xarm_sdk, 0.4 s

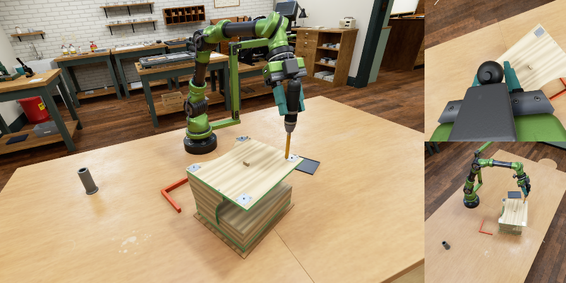R 518 123 1117, 53 -6 -85, -13 -99 -1, 36. Camera 957 -238 1350, -83 26 -50, 35 93 -9
arm.set_servo_cartesian([518.1, 122.5, 1117.0, -179.3, -31.9, -8.1])
arm.set_gripper_position(327)

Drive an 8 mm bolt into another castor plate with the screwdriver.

arm.set_servo_cartesian([519.5, 122.2, 1112.3, -179.3, -32.1, -8.1])
arm.set_gripper_position(236)
